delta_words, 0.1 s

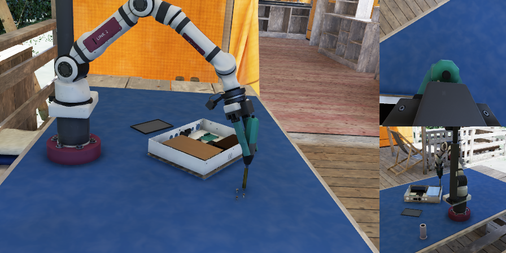R 202 426 984, 36 89 -29, -62 -1 -79, 34. Camera 557, 3 35 94, 100 -8 0

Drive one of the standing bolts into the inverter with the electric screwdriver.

R up 1 tipaway 0 close 34
